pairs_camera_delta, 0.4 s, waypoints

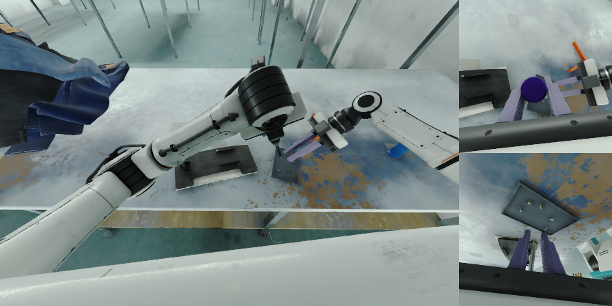R 225 8 573, -64 55 54, 19 79 -58, 22. L 124 -70 451, 29 1 96, 90 -33 -27, 37. Base. Head -6 54. Camera 528, 0 -59 -81

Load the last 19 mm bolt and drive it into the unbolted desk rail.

R: position x=-29 y=-1 z=-3 rotation rx=+0.0 ry=-0.8 rz=+0.3 grip=+10 | L: position x=-72 y=-14 z=-22 rotation rx=+1.8 ry=+1.1 rz=+21.2 grip=-36 | base forward=+0 left=+0 turn_left=+0.0
